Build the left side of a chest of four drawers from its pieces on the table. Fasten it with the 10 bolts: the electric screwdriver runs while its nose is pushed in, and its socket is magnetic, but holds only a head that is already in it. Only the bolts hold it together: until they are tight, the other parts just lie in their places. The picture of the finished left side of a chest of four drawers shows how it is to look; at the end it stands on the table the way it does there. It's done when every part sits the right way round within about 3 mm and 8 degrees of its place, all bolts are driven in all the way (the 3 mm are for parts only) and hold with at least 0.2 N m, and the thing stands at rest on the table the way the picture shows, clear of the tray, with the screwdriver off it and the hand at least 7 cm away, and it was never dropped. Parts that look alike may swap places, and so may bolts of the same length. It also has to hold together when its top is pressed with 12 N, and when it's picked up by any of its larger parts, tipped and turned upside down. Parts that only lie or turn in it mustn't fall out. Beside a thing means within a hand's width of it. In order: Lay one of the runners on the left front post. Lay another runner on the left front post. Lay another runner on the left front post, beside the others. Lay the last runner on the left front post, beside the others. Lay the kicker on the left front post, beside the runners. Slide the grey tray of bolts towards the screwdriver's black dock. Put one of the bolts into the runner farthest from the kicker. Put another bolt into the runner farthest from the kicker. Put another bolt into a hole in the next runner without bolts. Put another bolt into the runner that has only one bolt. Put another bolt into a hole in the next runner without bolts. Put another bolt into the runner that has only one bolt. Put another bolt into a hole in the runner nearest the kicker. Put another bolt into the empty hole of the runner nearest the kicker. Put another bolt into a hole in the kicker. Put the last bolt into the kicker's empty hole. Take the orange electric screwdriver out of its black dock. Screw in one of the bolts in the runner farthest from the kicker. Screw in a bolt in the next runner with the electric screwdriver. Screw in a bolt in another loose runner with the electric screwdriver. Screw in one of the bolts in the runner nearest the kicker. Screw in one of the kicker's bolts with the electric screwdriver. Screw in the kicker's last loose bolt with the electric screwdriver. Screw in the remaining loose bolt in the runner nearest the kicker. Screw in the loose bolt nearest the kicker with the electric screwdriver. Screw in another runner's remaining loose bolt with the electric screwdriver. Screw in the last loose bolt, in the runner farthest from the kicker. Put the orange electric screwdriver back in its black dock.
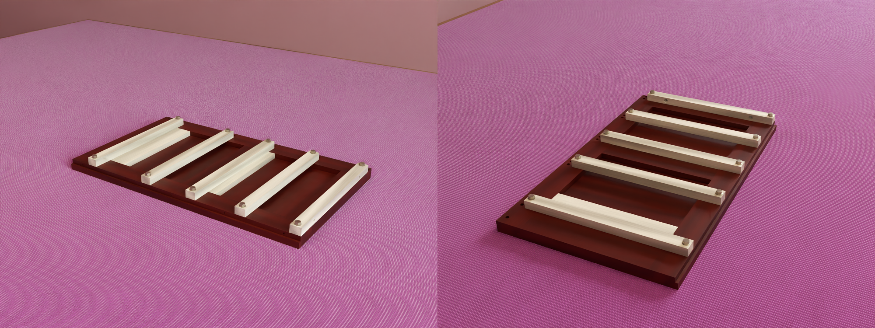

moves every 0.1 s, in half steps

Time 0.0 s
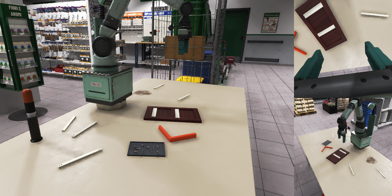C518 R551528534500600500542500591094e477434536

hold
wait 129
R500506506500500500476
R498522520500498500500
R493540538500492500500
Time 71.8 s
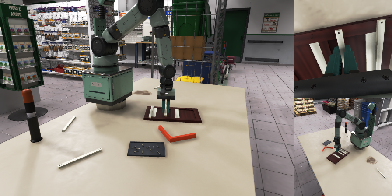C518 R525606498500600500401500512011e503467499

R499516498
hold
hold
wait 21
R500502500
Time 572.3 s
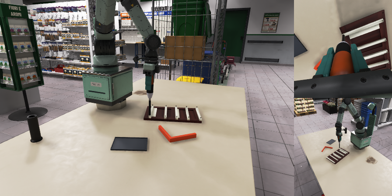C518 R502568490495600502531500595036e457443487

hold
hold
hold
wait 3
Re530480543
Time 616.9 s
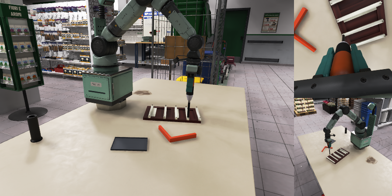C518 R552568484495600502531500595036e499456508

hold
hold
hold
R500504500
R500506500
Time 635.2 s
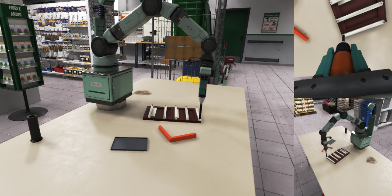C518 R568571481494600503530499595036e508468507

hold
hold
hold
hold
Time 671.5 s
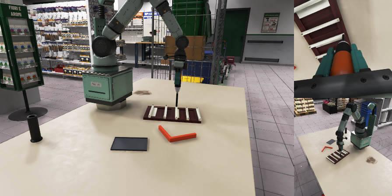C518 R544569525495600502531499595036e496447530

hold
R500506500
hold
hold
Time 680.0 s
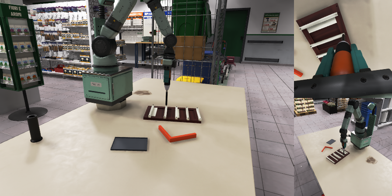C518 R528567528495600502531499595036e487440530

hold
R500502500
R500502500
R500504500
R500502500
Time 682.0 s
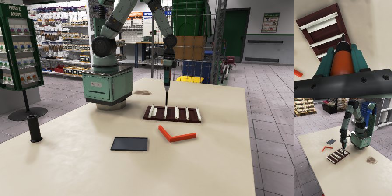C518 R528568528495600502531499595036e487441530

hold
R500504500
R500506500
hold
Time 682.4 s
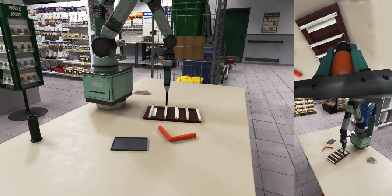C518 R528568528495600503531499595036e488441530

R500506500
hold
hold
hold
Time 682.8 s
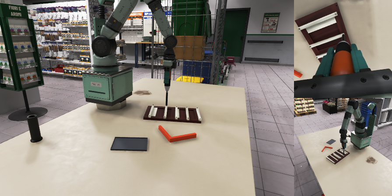C518 R528569528495600502531499595036e488441530

R497506499
hold
hold
R500504500
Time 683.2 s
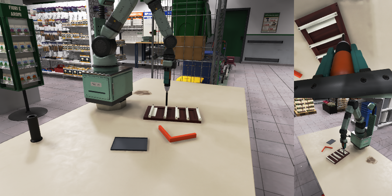C518 R528569528496600503531499595036e488441530

hold
R500506500
hold
hold
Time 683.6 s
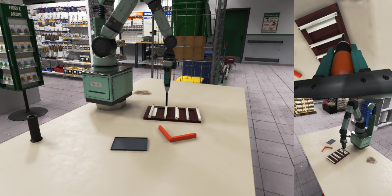C518 R528569528495600503531499595036e488441530

hold
R498506501
hold
hold
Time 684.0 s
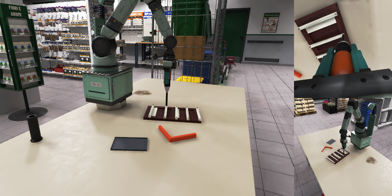C518 R528569528495600502531499595036e488441530

hold
R499506498
hold
hold
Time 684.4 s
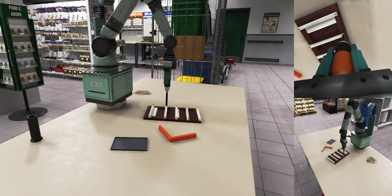C518 R528569528495600503531499595036e488441530

hold
R500506500
hold
hold
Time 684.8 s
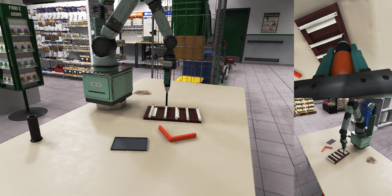C518 R528570528495600503531499595036e489441530

hold
hold
R498506501
hold
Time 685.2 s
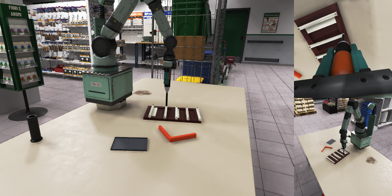C518 R528570528495600502531499595036e489441530

hold
hold
R499506498
hold
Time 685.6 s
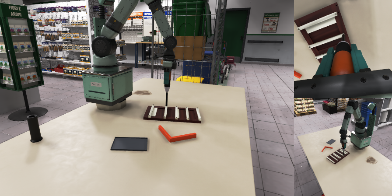C518 R528570528495600503531499595036e489441530

hold
hold
hold
R500506500
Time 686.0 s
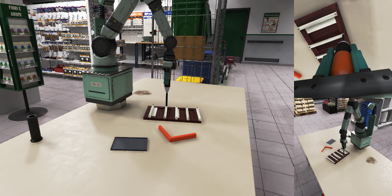C518 R528570528495600503531499595036e489442530

hold
hold
hold
hold
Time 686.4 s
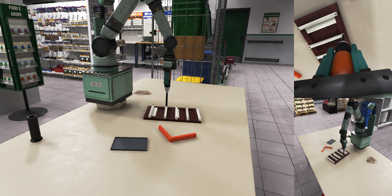C518 R528570528495600503531499595036e489442530

R498506501
hold
hold
R499506498
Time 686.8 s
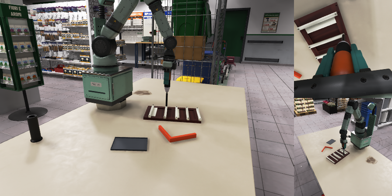C518 R528570528495600502530499595036e489442530

hold
hold
hold
hold
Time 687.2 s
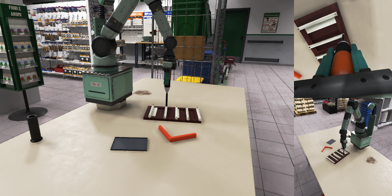C518 R528570528495600503531499595036e489442530

R500506500
hold
hold
hold
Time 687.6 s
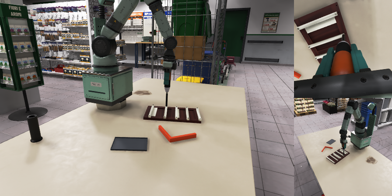C518 R528570528495600502530499596036e489442530

hold
hold
hold
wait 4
R499506496
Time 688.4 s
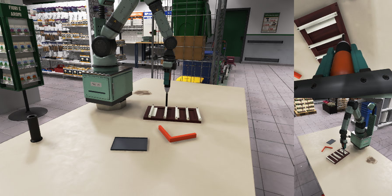C518 R528570528495600503530499595036e489442530

R501502485509500501500
R503500470521500506500
R508502458530502507500
R508508453532500509500
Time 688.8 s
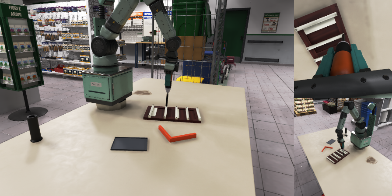C518 R530570521492597521531483593036e489444518

R510512453534500508500
R509514457532500507500
R507510468523500505500
R501500483511500503500
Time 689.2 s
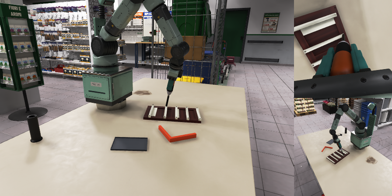C518 R531572514487591540532466588036e491453500

R484478509489500497500
R467458534471500495500
R447456551464500493500
R432466555462500491500
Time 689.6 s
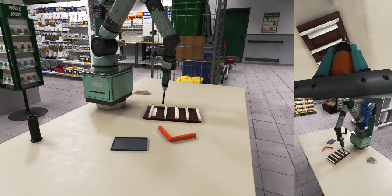C518 R523565521491597522531482593036e484443512

R425482555462498491500
R429492554467498494500
R445498538480500496500
R467500515
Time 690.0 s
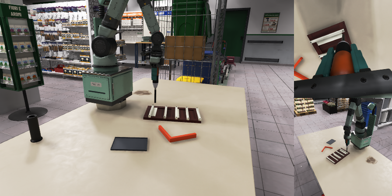C518 R510564530496600502531499595036e475434531

R484502501
hold
R500498500
hold
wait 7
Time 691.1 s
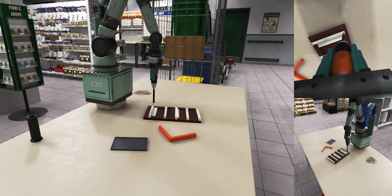C518 R509565530496600502531499595036e474433531

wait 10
R496502501
R493510504
R491512505
R497508503
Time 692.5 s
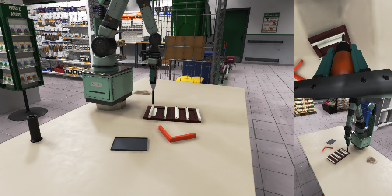C518 R508566531496600502531499595036e476434531

R498502501
R500500500
R500500500
R500502500
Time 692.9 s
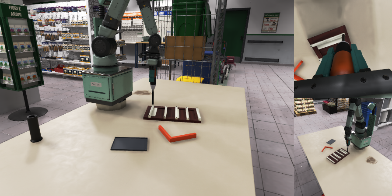C518 R507567531496600502531499595036e476434531

R500502500
R500502500498500501500
hold
hold
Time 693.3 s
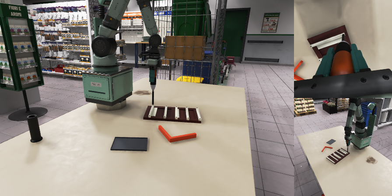C518 R507567531496600502531499595036e477434531

hold
hold
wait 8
R500504500
hold
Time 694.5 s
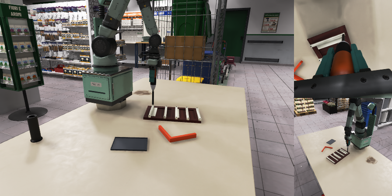C518 R507568531495600502531499595036e477434531

R500504500
R500506500
hold
hold
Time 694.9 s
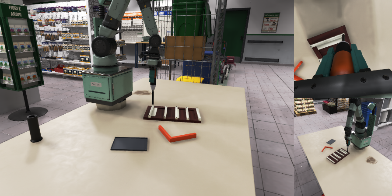C518 R507568531495600502531499595036e477435531

hold
hold
R501506497
hold
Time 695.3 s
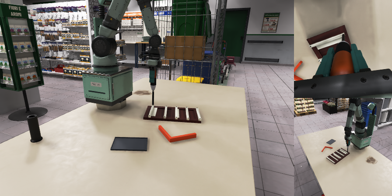C518 R508568531495600502531499595036e477435531

hold
R500504500
hold
R499506498
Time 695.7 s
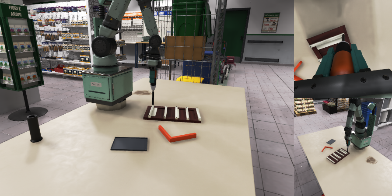C518 R508569531495600502531499595036e478435531

hold
hold
hold
R498504501
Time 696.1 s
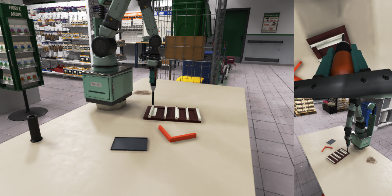C518 R508569531495600503531499595036e478435531

R498506501
hold
hold
R499504498
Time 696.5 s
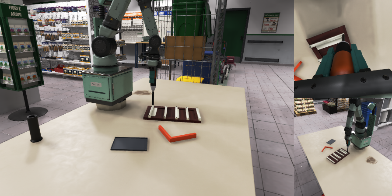C518 R508569531496600502531499595036e478435531

hold
R499506498
hold
hold
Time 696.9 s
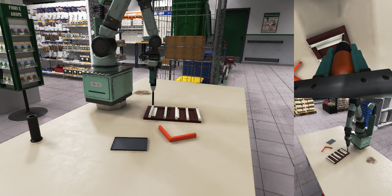C518 R508569531495600502531499595036e479435531

hold
hold
hold
R500506500
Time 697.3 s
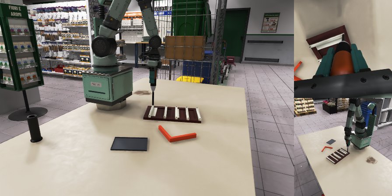C518 R508569531495600502531499595036e479435531

hold
hold
hold
hold
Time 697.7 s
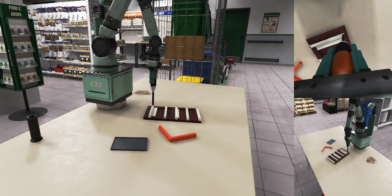C518 R508569531495600502531499595036e479436531

R499506498
hold
hold
hold
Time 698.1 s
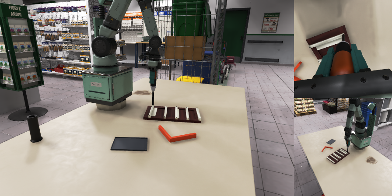C518 R508570531495600502531499595036e479436531

hold
hold
hold
R499506498
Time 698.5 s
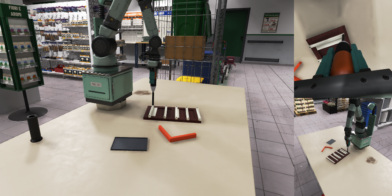C518 R508570531495600502531499595036e479436531

hold
hold
hold
hold
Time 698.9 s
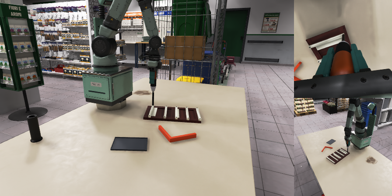C518 R508570531495600503531499595036e479436530

R498506501
hold
hold
R499504498
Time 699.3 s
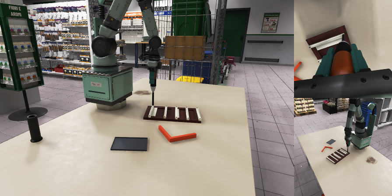C518 R508570531496600502531499595036e479436531

hold
R499506498
hold
hold
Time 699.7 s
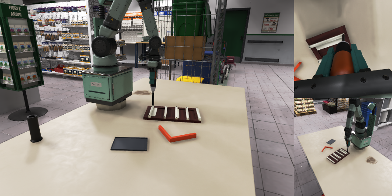C518 R508570531495600502531499595036e480436531

hold
hold
hold
hold
